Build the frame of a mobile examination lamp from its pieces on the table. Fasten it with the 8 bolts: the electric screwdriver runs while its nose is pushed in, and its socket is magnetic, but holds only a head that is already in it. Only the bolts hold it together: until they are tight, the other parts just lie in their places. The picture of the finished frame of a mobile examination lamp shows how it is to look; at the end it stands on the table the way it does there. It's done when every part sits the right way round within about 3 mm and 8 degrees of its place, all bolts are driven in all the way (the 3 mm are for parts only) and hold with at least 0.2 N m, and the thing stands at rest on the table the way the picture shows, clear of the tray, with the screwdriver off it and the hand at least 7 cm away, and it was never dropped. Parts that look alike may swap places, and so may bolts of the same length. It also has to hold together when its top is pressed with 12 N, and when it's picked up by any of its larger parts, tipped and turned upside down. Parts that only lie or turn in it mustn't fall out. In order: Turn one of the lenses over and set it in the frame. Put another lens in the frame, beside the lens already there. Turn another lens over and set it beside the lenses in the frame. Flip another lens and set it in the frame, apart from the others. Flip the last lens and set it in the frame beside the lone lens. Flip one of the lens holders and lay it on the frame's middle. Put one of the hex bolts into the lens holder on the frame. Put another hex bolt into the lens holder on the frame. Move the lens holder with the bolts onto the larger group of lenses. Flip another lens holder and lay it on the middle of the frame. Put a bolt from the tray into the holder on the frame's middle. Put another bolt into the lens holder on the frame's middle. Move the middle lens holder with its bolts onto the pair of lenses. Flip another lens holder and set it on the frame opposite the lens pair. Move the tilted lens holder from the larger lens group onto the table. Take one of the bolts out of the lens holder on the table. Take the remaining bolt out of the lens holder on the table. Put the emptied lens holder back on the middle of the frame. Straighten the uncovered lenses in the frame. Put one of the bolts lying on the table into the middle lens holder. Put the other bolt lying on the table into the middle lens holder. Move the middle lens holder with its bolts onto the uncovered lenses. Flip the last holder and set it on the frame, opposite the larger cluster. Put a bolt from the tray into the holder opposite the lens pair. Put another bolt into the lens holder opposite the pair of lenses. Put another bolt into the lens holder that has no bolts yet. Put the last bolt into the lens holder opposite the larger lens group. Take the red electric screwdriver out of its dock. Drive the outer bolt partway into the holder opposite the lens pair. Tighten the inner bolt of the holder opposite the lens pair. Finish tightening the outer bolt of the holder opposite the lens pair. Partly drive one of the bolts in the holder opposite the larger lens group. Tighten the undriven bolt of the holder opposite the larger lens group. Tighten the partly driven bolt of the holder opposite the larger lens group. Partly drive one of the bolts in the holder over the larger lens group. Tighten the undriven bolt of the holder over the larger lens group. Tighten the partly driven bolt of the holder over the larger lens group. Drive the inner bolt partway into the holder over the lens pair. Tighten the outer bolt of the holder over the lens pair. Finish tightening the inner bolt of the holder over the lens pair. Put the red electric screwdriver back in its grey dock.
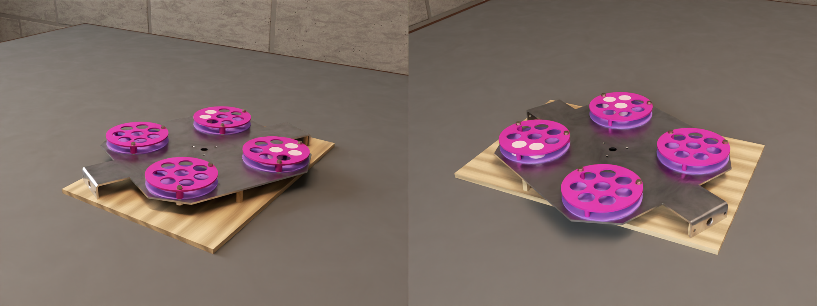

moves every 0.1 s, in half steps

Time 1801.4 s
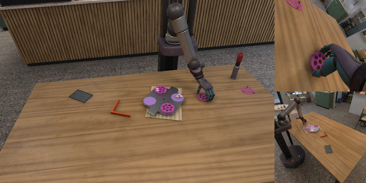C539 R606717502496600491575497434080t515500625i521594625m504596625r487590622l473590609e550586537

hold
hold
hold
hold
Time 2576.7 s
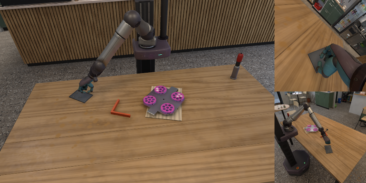C539 R399708508496600498401496488003t518534606i518561608m506543574r490541566l479539560e484592533

R375512556454508491500
R386510551457508492500
R400506546463508493500
R420504536471506494500
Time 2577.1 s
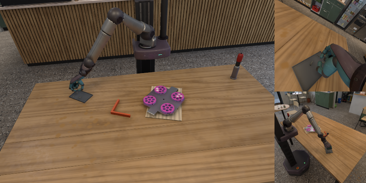C539 R381711515500597475400499493003t518534606i518561608m506543574r490541566l479539560e459592549

R444500528479504495500
R466500517486502498500
hold
R494498505
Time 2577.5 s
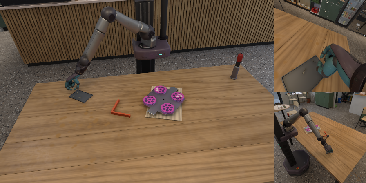C539 R373711518502594466400500495003t518534606i518561608m506543574r490541566l479539560e449593560

R500498503
hold
hold
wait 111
R502502499500498500500
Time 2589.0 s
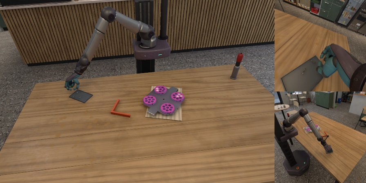C539 R373711518502594466400500495003t518534606i518561608m506543574r490541566l479539560e449593561

R503508493500494500500
R501520484500488500500
R501532477500482500500e473532507
R500540476500482500500
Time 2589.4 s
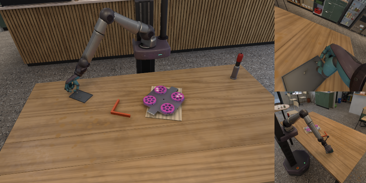C539 R373714516504594466401500490003t518534606i518561608m506543574r490541566l479539560e447596562

R502542479500484500500
R502536486
R503528493
R502520499
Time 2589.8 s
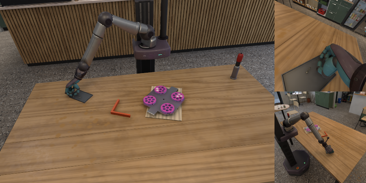C539 R373720513506594467402500483003t518534606i518561608m506543574r490541566l479539560e443601561

hold
R503506500
hold
hold
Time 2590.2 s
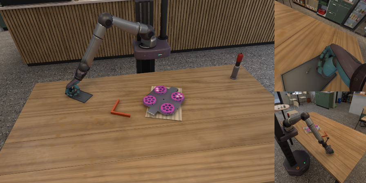C539 R373721513506594467402500483003t518534606i518560608m506543574r490541566l479539560e443602560

hold
hold
hold
Ri500501501
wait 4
R503502500t500504500i500496500
hold
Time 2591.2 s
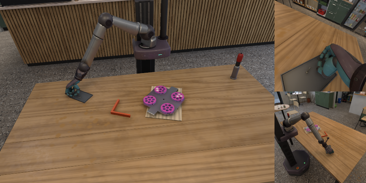C539 R373721513505594467401500483003t518534606i518560608m506543574r490541566l479539560e444602560

R504502502i501495500
Rt500502500i501495500
Ri501495500
Rt500502500i500496500
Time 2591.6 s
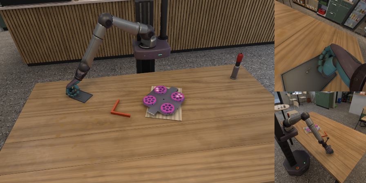C539 R373721513506594467402500483000t518538606i519554608m506543574r490541566l479539560e444602560

Rt500503500
Rt500503500
Rt500500499i500498499
Rm500500498r500500498l500500498
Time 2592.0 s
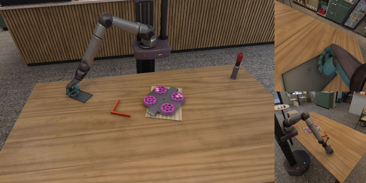C539 R373721513506594467402500483000t518539606i519552608m507543574r490541566l479539560e443602560

Rm500500497r500500497
Rt500502499l500500497
Rm500501498r500500498
hold
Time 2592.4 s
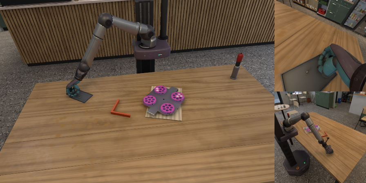C539 R373721513506594467402500483000t518538606i519552608m507543571r490541562l479539557e443602560

hold
Rm500500499
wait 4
R501496502
R501494502
R501490502
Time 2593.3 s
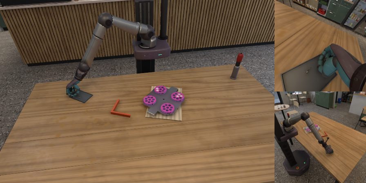C539 R373721513506594467402500483000t518539606i519552608m507544569r490541562l479539556e443602561

R501486502i500498499
R501486502
R501486502
hold
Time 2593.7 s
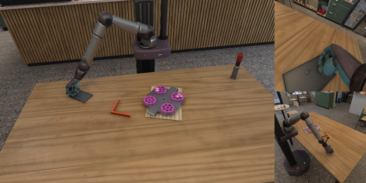C539 R373720513506594467402500483000t518539606i519552608m507544569r490541562l479539556e444601561

hold
hold
hold
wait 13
R503496500t500501500
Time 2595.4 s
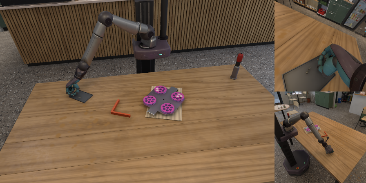C539 R373719513506594467402500483000t518539606i519552608m507544569r490541562l479539556e444600562

R503492500
R507486500i500499499m500500501
R516480495503496500500r500500501
R533476491504494499500m500500502l500500501
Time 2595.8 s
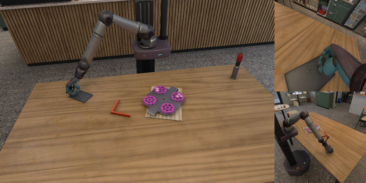C539 R375717513506594467402500482000t518539606i519552608m507544570r490540562l479539556e444599562

R554474483509488499500
R578474475513484498500r500500501
R601478466519480499500
R618480462522478499500
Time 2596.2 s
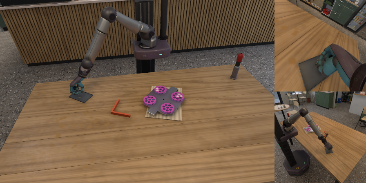C539 R386714509509596475404503474000t518539606i519552608m507544571r490540563l478539557e450593559

R630482458523476501500
R634484460523474501500
R634484460523474501500m499500501
R634484460524474502500
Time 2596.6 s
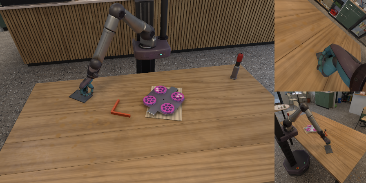C539 R405712503511598487407506463000t518539606i519552608m507544571r490540563l478539557e464587550

R634484460524476505500l501500501
R634486460524476505500
R634486460522476506500
R634486460523476508500
